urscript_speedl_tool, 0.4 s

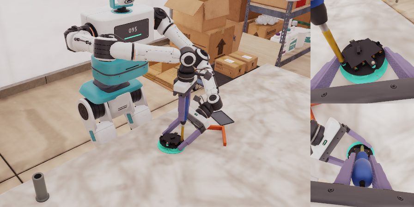R 123 741 1149, 0 100 0, -46 0 -89, 35. L 86 888 1174, -74 48 -47, -54 0 84, 107. Base. Camera 911, 1 51 86, 100 -1 0

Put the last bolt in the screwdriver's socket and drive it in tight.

speedl(in_tool([0.000, -0.001, 0.001, 0.00, 0.00, 0.00]), a=5) # right
rq_move(206) # right
speedl(in_tool([-0.002, 0.000, 0.001, 0.00, 0.00, 0.00]), a=5) # left
rq_move(53) # left
set_base([0.000, 0.000, 0.000])
